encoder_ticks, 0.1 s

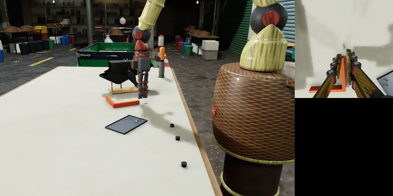R joints 16 19 41 95 0 25 -41, 517 -138 54, -1 0 -100, -43 90 0, 12. Torso joints 232. Base. Camera 467 969 400, 2 -95 -31, -100 -2 1
2229,2269,2510,3125,2049,2337,1577,12,232,0,0,2048

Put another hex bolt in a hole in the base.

2232,2270,2513,3126,2049,2332,1563,12,232,0,0,2048
